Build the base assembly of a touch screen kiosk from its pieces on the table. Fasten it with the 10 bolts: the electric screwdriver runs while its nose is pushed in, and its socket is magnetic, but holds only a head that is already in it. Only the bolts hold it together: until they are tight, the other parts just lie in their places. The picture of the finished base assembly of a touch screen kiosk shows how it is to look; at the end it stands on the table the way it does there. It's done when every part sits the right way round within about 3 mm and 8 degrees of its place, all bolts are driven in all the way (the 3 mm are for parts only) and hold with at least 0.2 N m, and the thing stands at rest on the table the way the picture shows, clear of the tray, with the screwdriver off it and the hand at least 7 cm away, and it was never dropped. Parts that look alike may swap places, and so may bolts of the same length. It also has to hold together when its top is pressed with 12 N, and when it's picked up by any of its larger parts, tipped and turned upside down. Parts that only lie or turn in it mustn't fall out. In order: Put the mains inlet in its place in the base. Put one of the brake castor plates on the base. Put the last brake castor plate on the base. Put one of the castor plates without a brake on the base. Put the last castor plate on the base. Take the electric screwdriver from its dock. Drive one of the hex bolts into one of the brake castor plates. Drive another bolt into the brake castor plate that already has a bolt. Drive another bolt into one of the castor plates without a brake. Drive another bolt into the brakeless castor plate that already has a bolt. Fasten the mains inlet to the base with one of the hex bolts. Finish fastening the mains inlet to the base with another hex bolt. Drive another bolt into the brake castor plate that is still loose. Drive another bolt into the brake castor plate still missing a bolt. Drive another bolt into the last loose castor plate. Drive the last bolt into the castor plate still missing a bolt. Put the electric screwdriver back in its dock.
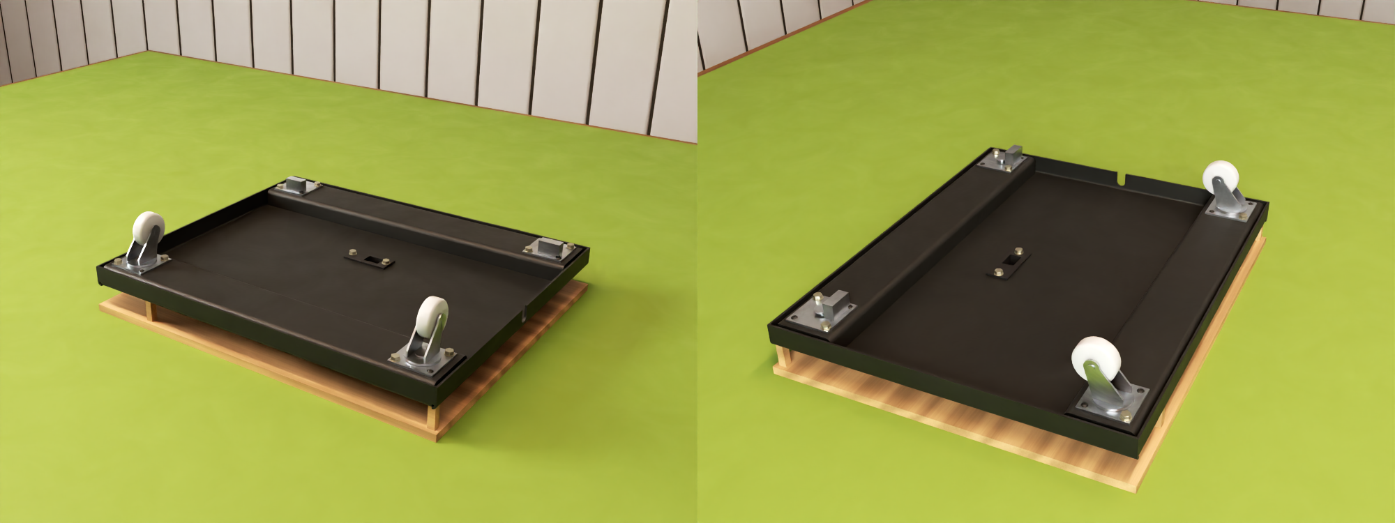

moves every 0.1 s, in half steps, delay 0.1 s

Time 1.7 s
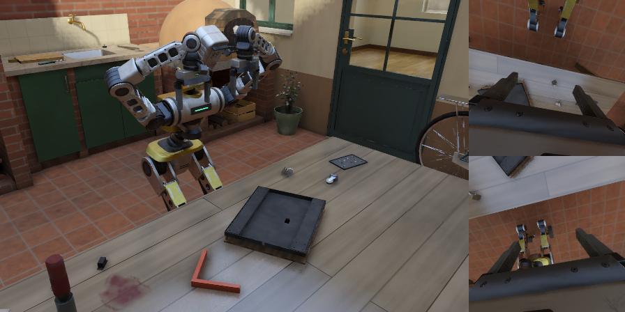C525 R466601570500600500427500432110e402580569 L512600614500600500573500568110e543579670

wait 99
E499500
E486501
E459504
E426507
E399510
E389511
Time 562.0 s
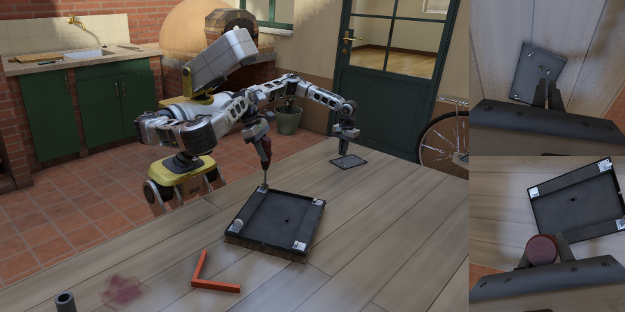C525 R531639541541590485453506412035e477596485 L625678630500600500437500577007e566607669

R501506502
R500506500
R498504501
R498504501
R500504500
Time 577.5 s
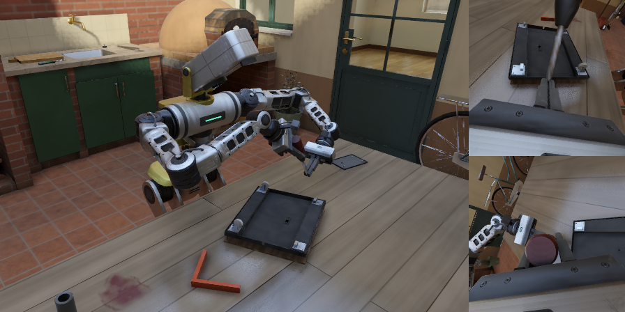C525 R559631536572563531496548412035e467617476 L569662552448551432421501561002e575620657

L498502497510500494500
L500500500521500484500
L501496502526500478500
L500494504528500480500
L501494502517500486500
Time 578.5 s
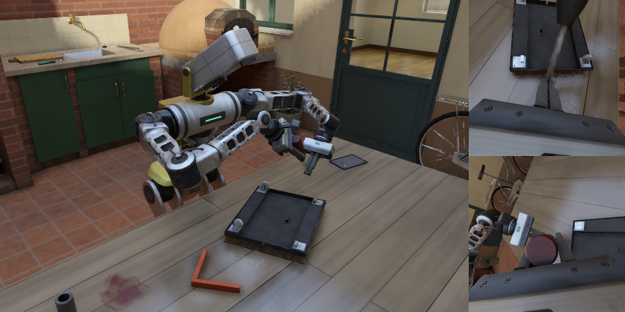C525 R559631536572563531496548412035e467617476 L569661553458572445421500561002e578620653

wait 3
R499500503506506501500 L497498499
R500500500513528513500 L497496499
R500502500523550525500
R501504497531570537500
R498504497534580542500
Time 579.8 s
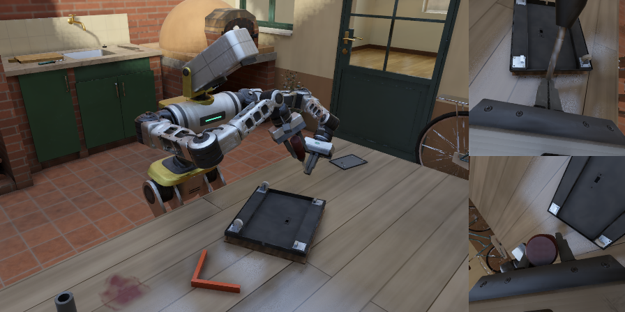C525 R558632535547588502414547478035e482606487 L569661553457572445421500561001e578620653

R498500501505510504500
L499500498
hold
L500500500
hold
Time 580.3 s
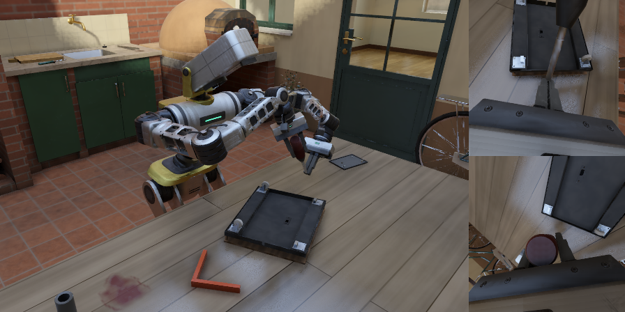C525 R557632535542591500409542492035e484605489 L569661553457572445421500562002e578620653

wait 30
L499500498500500500514
L499500498500500500512
hold
hold
L503500505
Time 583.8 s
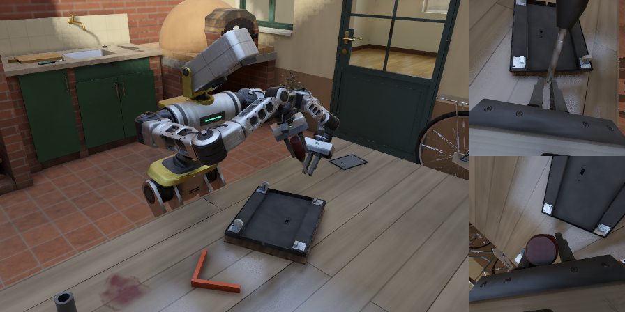C525 R558632535542591501410542492035e484605489 L569661552457572445421500561014e578620653

L510498512
R499494498 L523500528503498498497
R496488493 L538508552508498495507
R490492478492498505500 L551516569516498492500
R483508447474496515500 L560522578520496490500
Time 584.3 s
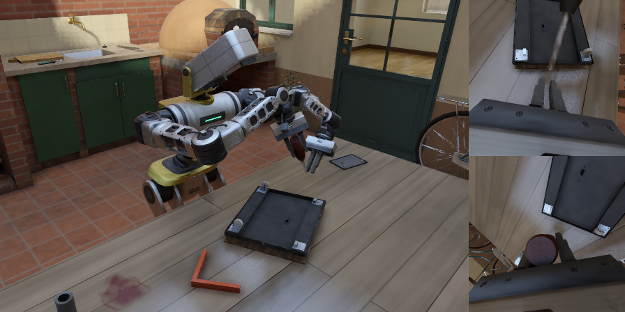C525 R557631535542591501410542492035e484605489 L574661559459574447421500561011e576617657

R479522423461496525500 L563526580523496488500
R477528415457494530500 L565524582525496487500
R477530415456494531500e499468506 L565522582524494485503
R476528418459494529500e497464507 L563524583524494485500
R480524435468496525500e498468508 L561524584522496486495
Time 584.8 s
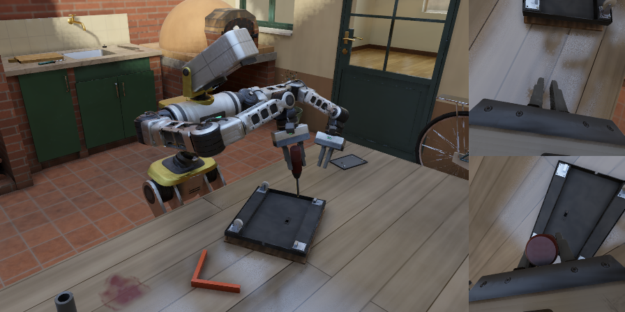C525 R552637515522593471404516478035e483598489 L591667580471587461418498557014e571612664

R488522463484498515500e499480506 L562524586522496486500
R497514488 L565520587524494485500
R499506498 L564518585524494485500e493500507
Re499496503 L563518583522494483500
L561518584521494484500
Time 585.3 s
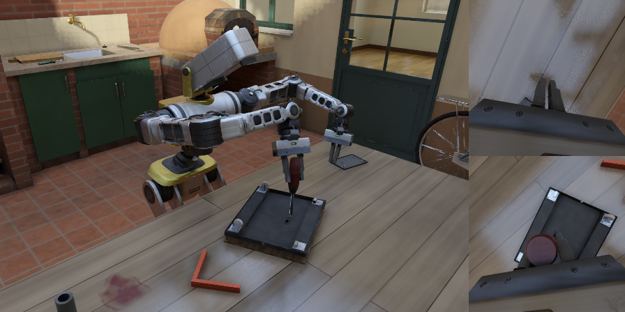C525 R549642506512590458403501474035e482595490 L606673601483596478415497553007e568609667

L558516579520494487500
R500500500498500501500 L554516570520494487500
R500498500 L545514555516496488500
L533510541511498491500
L522506526507498493500
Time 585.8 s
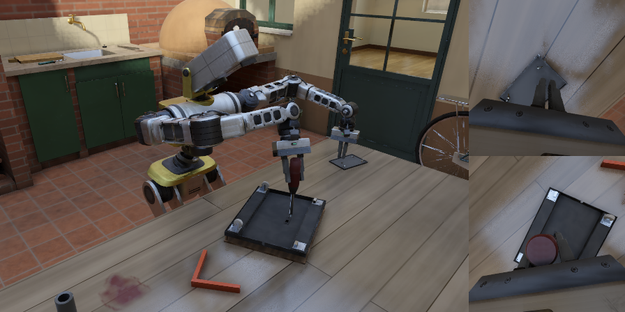C525 R549642506511590458403500474035e482594491 L623678623497600497412499548007e568609667

L509502511
hold
hold
hold
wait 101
R497500502
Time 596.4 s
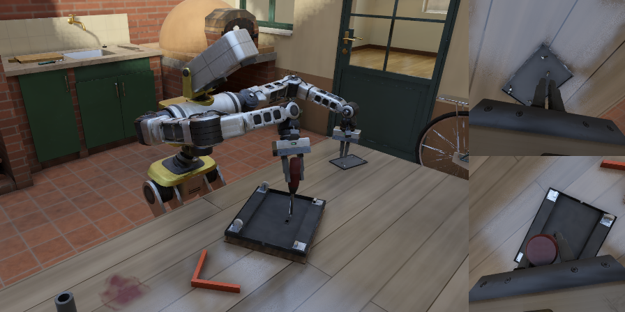C525 R549642506511590458403500474035e482594491 L626678626500600500412500547007e568609667

R496502505
R494504506
R493504504
hold
R498502501
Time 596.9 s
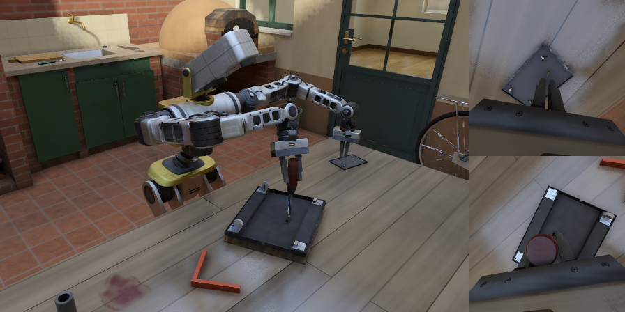C525 R548643507511590458403500474035e482594490 L626678626500600500412500547007e568609667

R498504501
R498506501
R500504500
R500504500
hold
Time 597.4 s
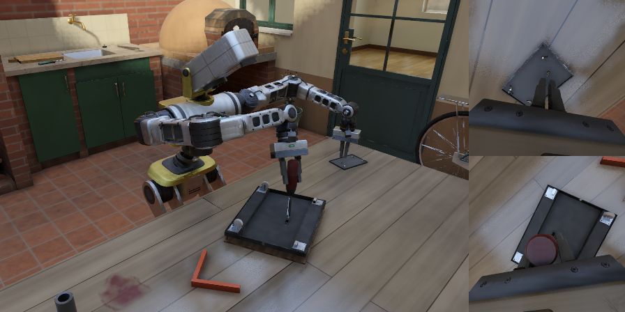C525 R548645507511590458403500474035e482595490 L626678626500600500412500547007e568609667

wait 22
R500500500
R501500502502500499500
hold
R504500502
R504500502
R502500503
R499500503
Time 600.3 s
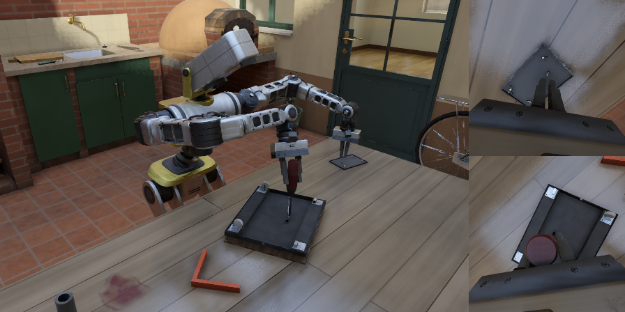C525 R548645507512590458403500474035e482595490 L626678626500600500412500547007e568609667

R497500502
hold
R496500498
hold
R498500497
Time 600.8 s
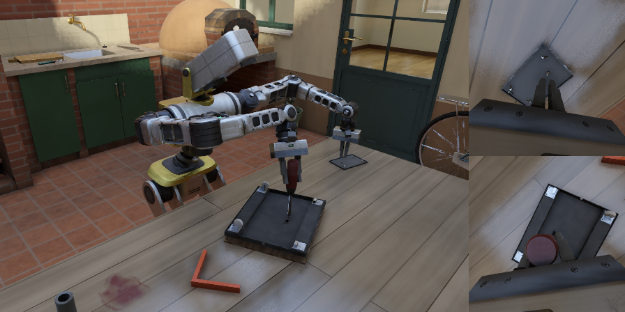C525 R548645508512590458403501474035e482595490 L626678626500600500412500547007e568609667

R501500494
hold
R503500498
R506498501
R504498502
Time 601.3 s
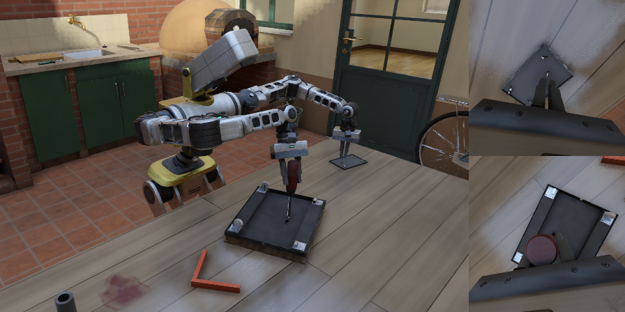C525 R548645507512590459403501474035e482595489 L626678626500600500412500547007e568609667

hold
R499498503
R498498501
hold
hold
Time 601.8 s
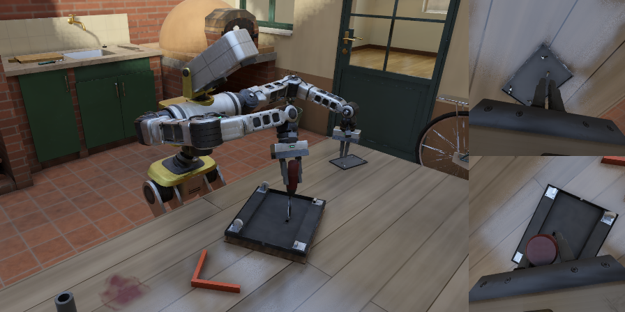C525 R548645507512590458403500474035e482595490 L626678626500600500412500547007e568609667

hold
hold
hold
R498498501
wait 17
R500500500 L500502500503500501500
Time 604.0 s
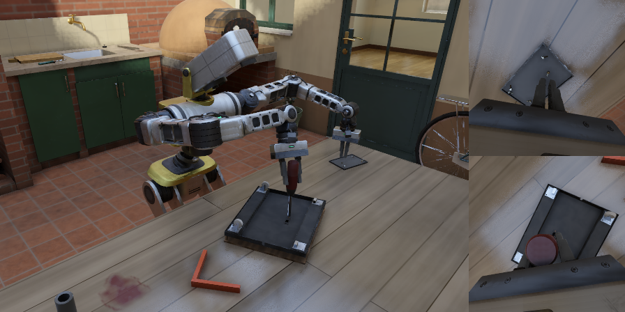C525 R548645507512590458403501474035e482595490 L626678626500600500412500547007e568609667

R502504499 L500504500508498497500
R502506499 L500508500515498493500
R502508499 L500510500521496489500
R503510501 L503510501526496488500
R501514502 L503510501527494487500
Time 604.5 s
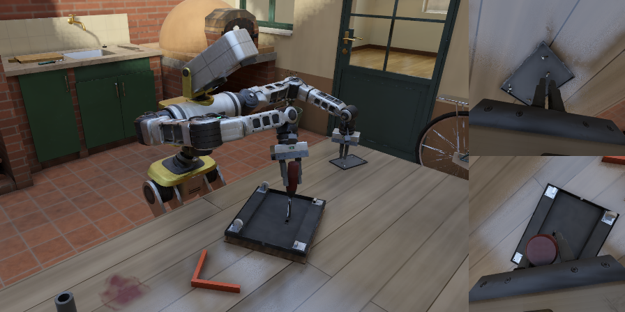C525 R548646507511590458403500474035e482595490 L626680626505599510411500545007e569610666

R501514502 L502510499527494487500
L502510499526496485500
L503512501520496490500
R500512500 L500512500509498496500
L500510500
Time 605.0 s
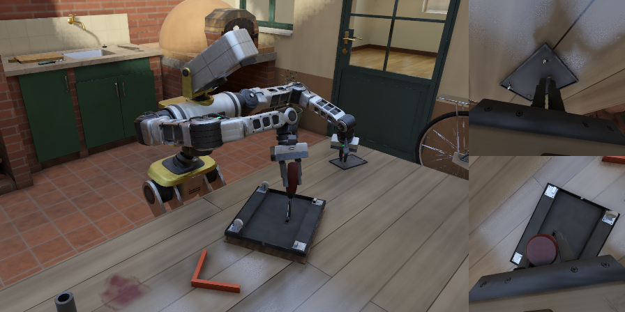C525 R548647507511590458403500474035e482596490 L626683626515593534409500541007e572615662

L500508500
L500506500500500500503
L500502500500500500503
L499502498498500501497
L498502497497500502500
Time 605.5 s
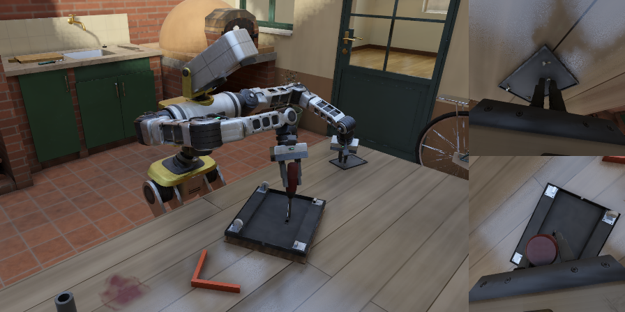C525 R548647507512590458403501474035e482596490 L626684627515593534409500541004e573616661

L497504492493500504500
R502512499 L495504489488500508500
L495506484482502509500
L495506484474502512500
R500510500 L493506485471500514500
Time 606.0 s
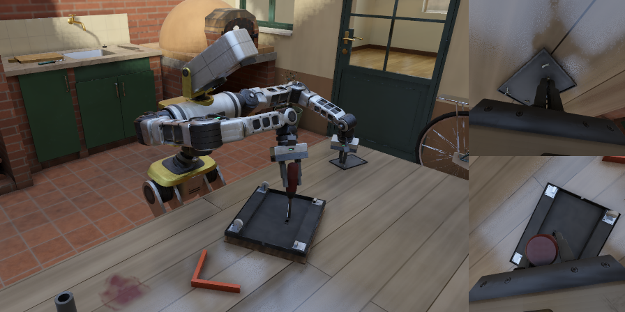C525 R548647507512590458403500474035e482596490 L625684625511596526409499541004e572615662

L495508489471500514500
R500510500 L496506491474500512500
L497506495479500509500
L499504498489500505495
R501512502 L500504500497500502500
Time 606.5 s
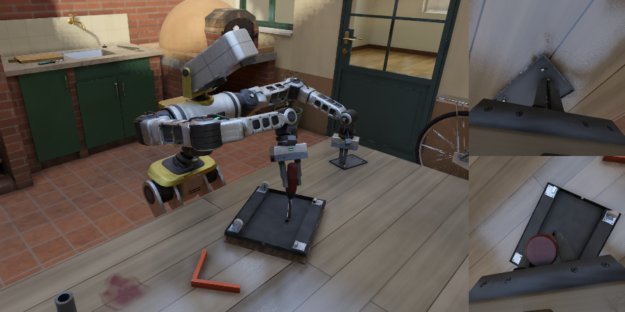C525 R548648507512590458403501474035e482596490 L624685623500600500409500541004e570611665

hold
hold
hold
hold
hold
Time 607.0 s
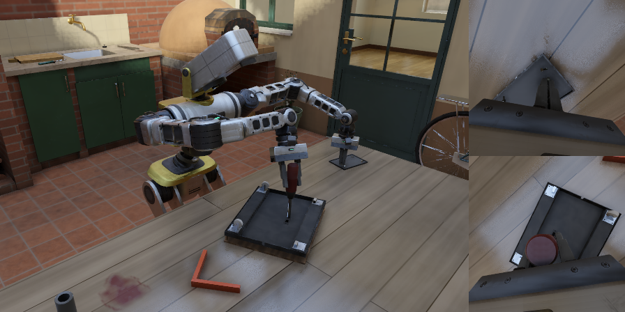C525 R548648507512590458403501474035e482596490 L624685622500600500409500541002e569611665

hold
R502512499
hold
hold
hold
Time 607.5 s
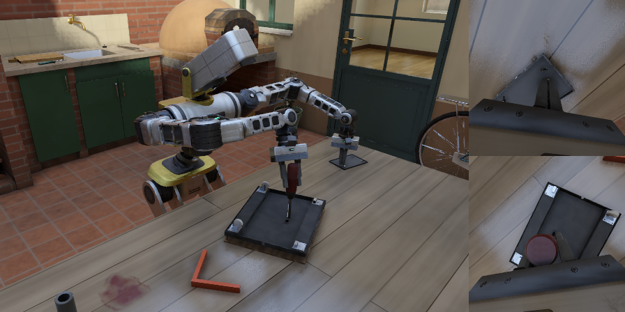C525 R548648507512590458403501474035e482596490 L624685622500600500409500541002e569611665

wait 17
R500510500 L501500502
R500504500 L501490502
R500498500 L498476497498500501500
R498488501 L480468472490502506500
R499472503 L458470446481506515500
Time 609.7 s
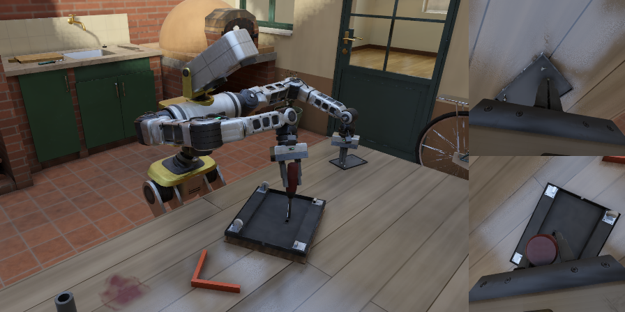C525 R548647507512590458403501474035e482596490 L624683622500600499409500541002e569610666

R502442506503496498500 L445474429474508519500
R505426516507486496500 L438478421469508522500
R516448532513462487500 L435480418467508523500
R522476550521442477500 L436480415469508522500
R523490559523434473500 L435482413468508521500
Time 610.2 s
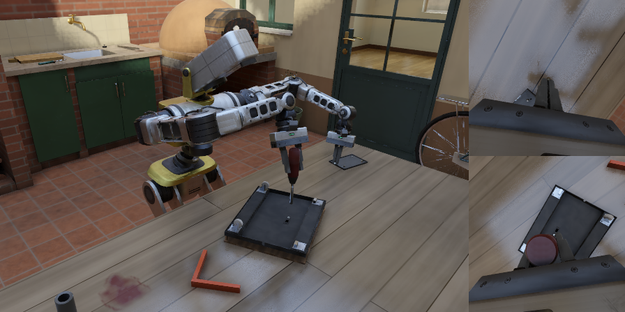C525 R550635511521591466408507461035e479591489 L609676604482595476412495548002e569610666

R523490559518432469500 L434484416466508522500
R523488561515434464500 L435484418465508520500
R520488561513436461500 L435480418467508519500
R519488559511438457500 L435478418467506519500
R518488555508444457500 L437478420465506520500
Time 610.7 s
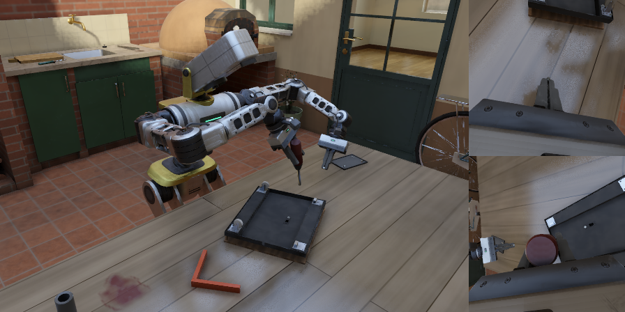C525 R556632527558582505453538420035e470601479 L592671581463579452417495556002e570612664

R515490542505456463500 L438478421464506518500
R511492531502470473500 L440478425468506516500
R504494517500486486500 L446482435475504513500
L457488447482502509500
R500498500502500499500 L470492465489500505500
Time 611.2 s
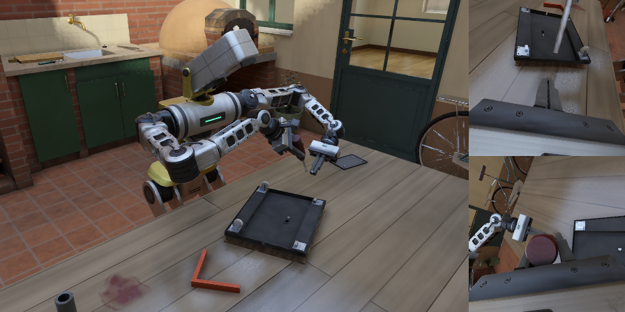C525 R559630537572563531496549413035e466612475 L577665562449557435421499561002e574618660

L483496480
L492500491500500500500
hold
hold
hold
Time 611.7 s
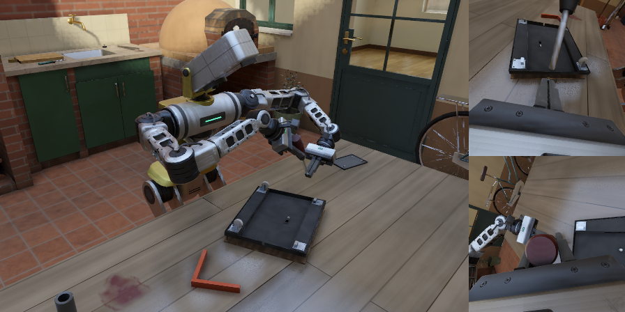C525 R559630537572562532496549413035e466613475 L571664555448551432421500561002e575620658

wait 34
L500498500
L497492499
L493486497
L492486495
L494488494
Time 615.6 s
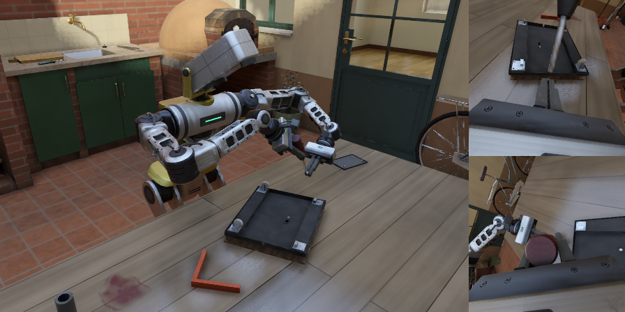C525 R559630537572562532496549413035e466613475 L570662554448551432421500561002e575620658

L497490495
L497492495
L497496495
L497496495
L497498495
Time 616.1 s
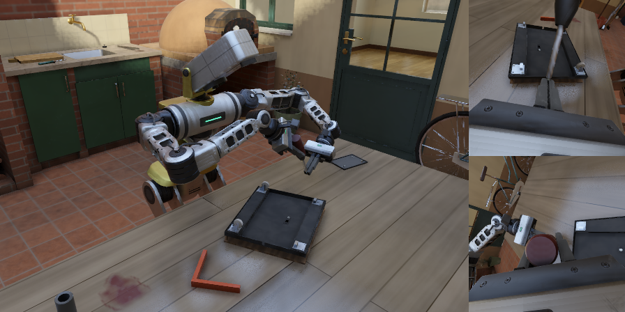C525 R559630537572562532496549413035e466613475 L569660553448551432421500561002e575620658

L495500496
L495500496
L495502496500500500500
L498500497510500494500
R501500502 L497498499521500484500
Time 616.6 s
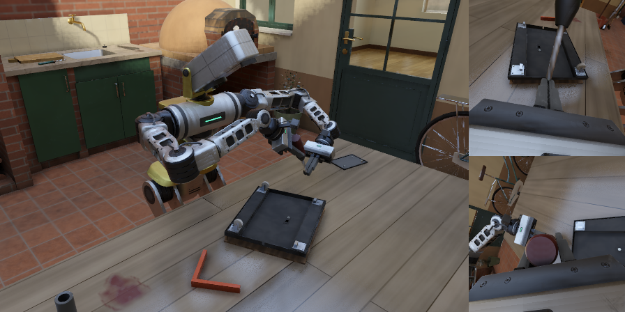C525 R559630537572563531496548413035e466612475 L568661552448553433421500561002e575620657

L498494501525502479500
L499492503525502479500e511496481
L501494502517500486500
hold
hold
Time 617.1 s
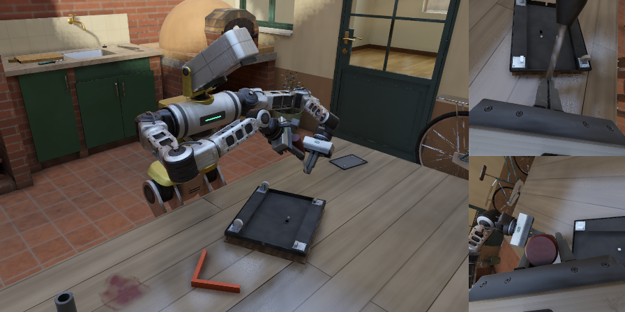C525 R559630537572562532496549413035e465612475 L569660553458572445421500561002e577620654

hold
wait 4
R503502501505508504500 L499496498
R502502499515532516500 L497494499
R501504497524556530500
R499506498529572538500
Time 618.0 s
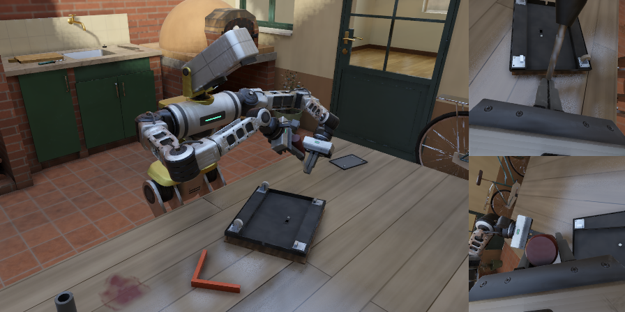C525 R559630536571565527485552416035e467611476 L569660553458572445421500561002e577620654

R498506497533582543500
R495506496535584544500
R495506496533580541500
R494504499527568535500
R496502500519548526500
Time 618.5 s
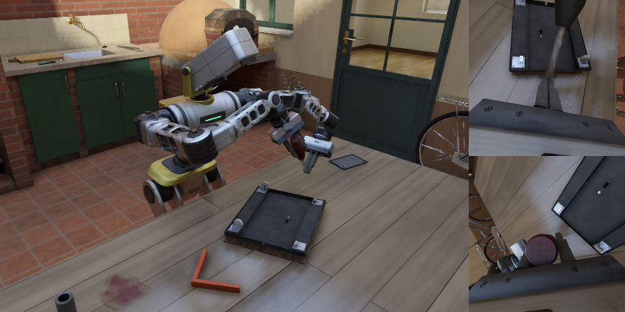C525 R558631535552585505420550469035e479602485 L569660553458572445421500561001e577620654

R498502501510524512500 L500498500
L502498499
R501500502500502500500
hold
hold
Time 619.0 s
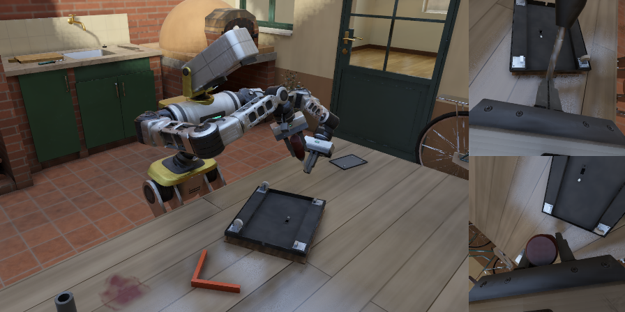C525 R557631535542591502410542492035e482600488 L569660553457572445421500561001e577620654

hold
hold
hold
hold
hold
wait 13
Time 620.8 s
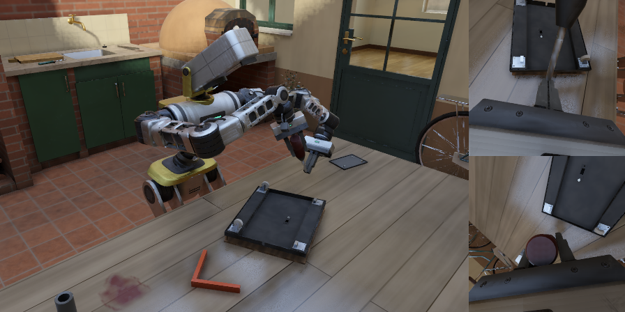C525 R557631535542591501410542492035e482600488 L569660553458572445421500561001e577620654

hold
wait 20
L500500500500500500514
hold
hold
hold
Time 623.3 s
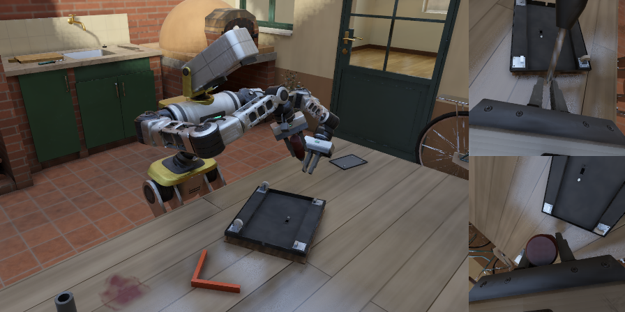C525 R557632536542591502409542492035e483600489 L569659553458572445421500561015e577620654

R499498498 L503502505
L509500513
R498494497 L521502529501502497496
R494488494 L539508549502508489500
R475490495493500504500 L555514564505512482500
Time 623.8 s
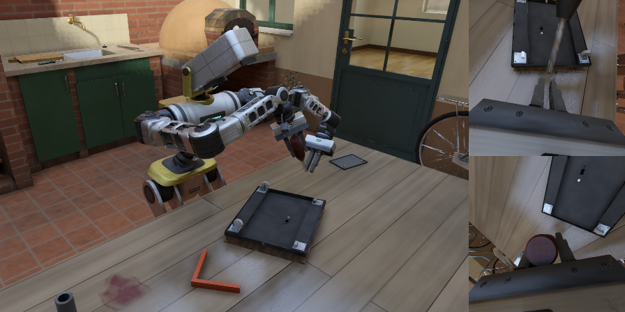C525 R557632535542591502410542492035e482600488 L571660556458572445421501562011e576618656

R443500501483500511500 L565518575508516478500
R425512491473500517500 L569520577508518476500
R425522465464500525500 L570520579508520476500
R447526436463500528500 L570520579509520477503
R477524415468500525500e485470498 L570518579509520477500
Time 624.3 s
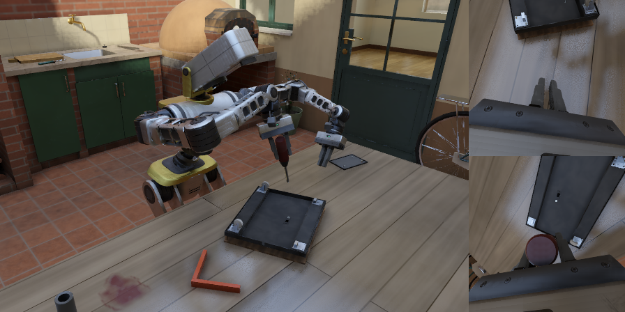C525 R542634530528594481404525484035e480595487 L590665578467584457434512574011e572613663

R501518405474500522500 L569518577510520479497
R515514405478500517500 L567518578512520478500
R522512412483500514500 L567518578512522478500
R521512422486500511500 L565518579511522481500
R515512443489500509500 L567518578511522481500
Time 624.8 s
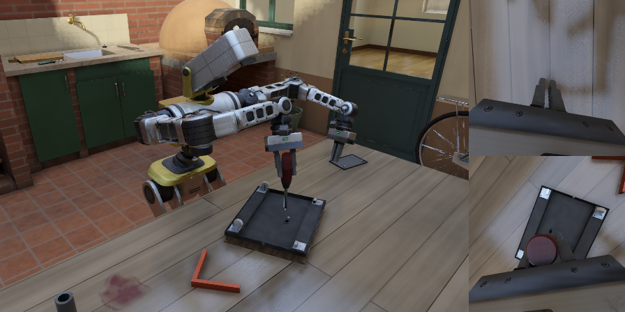C525 R544639505512591461402504481035e478592487 L609670599477593471453516587009e570611665

R509514470 L570516579513522480500
R505512490 L569514577514524481500
L567514576515524483500
L569516574514522484500
L570518576514522484500
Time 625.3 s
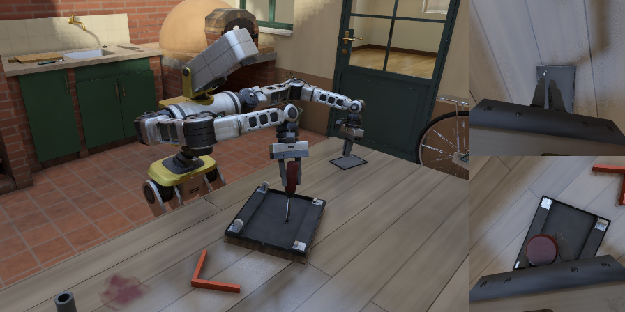C525 R546642499509590458402501481035e478593487 L627674620489598486475511596009e571612664

L565518572514522484500
R499498503498500501500 L555514564513520487500
L542512551512516490500
L531508537509512492500
L520506520506508494500
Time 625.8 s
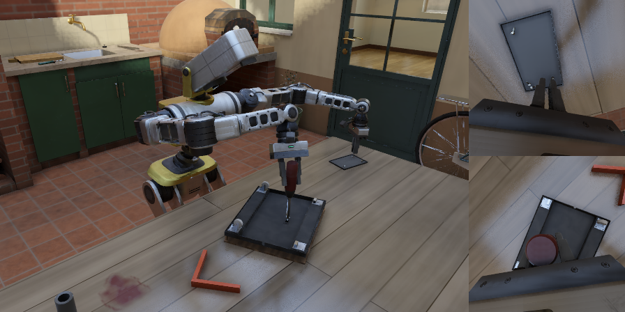C525 R546642499509590457402500481035e479593487 L642678637498600498494502600009e574616660

L508502509
hold
L500500500
R500498500
hold
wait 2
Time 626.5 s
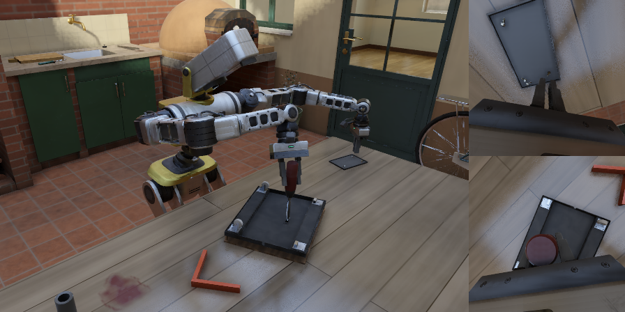C525 R546642499509590457402500481035e479593487 L644678639500600500496500600009e574617659

hold
hold
hold
hold
hold
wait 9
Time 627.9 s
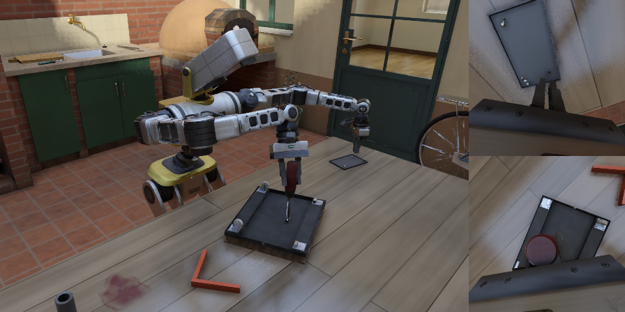C525 R546642499509590457402500481035e478593487 L644678639500600500496500600009e574617659

hold
hold
hold
hold
hold
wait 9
